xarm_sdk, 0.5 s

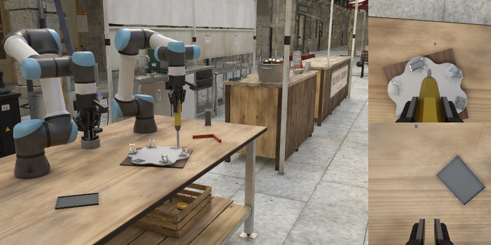R 429 -430 232, 0 0 -100, 0 -100 0, 12. L 548 18 260, 1 -1 -100, 7 -100 1, 29. Camera 1423 -1412 576, -49 84 -23, 86 50 -2
right.set_servo_cartesian([429.2, -430.0, 231.7, 179.8, 0.2, -0.1])
right.set_gripper_position(119)
left.set_servo_cartesian([548.4, 18.1, 259.8, 179.3, -0.4, 3.8])
left.set_gripper_position(290)

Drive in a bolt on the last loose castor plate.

right.set_servo_cartesian([429.3, -429.7, 231.8, 179.7, 0.1, -0.1])
left.set_servo_cartesian([548.0, 32.0, 254.5, 179.6, -0.4, 3.8])
left.set_gripper_position(152)
